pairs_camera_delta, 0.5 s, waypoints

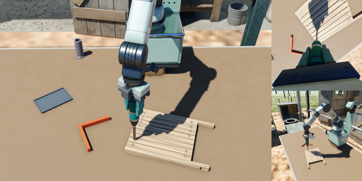R -6 61 1007, 0 74 67, 76 43 -48, 37. Camera 915, 0 -74 -67

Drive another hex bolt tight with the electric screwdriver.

position x=+0 y=+4 z=+4 rotation rx=+0.0 ry=+0.0 rz=+0.0 grip=-37
